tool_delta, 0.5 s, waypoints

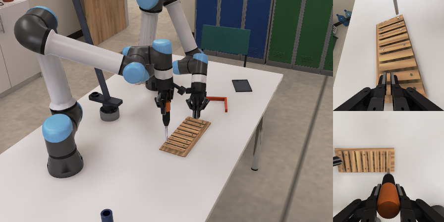R -17 798 1343, 3 100 -1, -47 0 -88, 32. L 132 943 1525, -10 78 -62, -79 31 52, 8. Camera 1013, -1 52 85, 100 2 0

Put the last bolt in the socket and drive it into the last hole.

R500500499500500500482 L347505394498463528501
